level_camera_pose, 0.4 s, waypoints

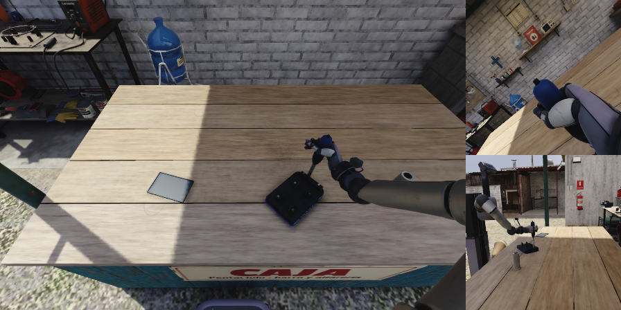R 240 464 443, -87 -1 50, 50 5 87, 0, tips 12 40 101, 17 38 103, 4 39 102, -10 37 99. Base. Head 0 50. Camera 662, 0 77 64, 100 0 0
R560616361413499550550505587000t500500500i500500500m500500500r500500500 B500500500 E500500

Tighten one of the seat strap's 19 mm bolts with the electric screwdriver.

R560616361413499550550506587000t512523487i498478484m500495497r500499500
